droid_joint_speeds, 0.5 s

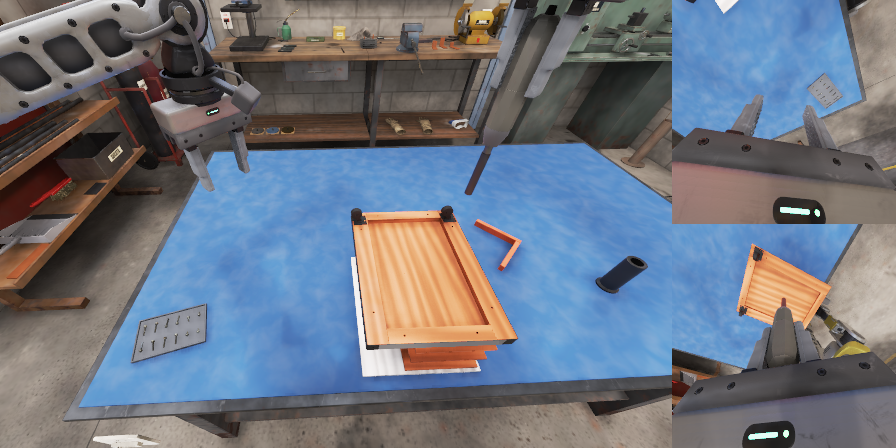R joints 126 39 -99 84 -64 107 -83, 451 -208 1266, 0 1 -100, -77 -64 -1, 29. L joints 94 37 -80 89 -87 102 -79, 488 179 1115, 0 1 -100, -76 65 0, 56. Torso joints 488. Base. Head 0 45. Camera 122 0 1364, 71 0 -71, 0 -100 0

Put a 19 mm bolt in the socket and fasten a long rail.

[0.00, 0.00, 0.00, 0.00, 0.00, 0.00, 0.00, 1.00, -0.31, 0.46, -0.09, 0.35, -0.20, -0.30, -0.46, 0.56, 0.000, 0.000, 0.000, 0.000, 0.00, 0.00]
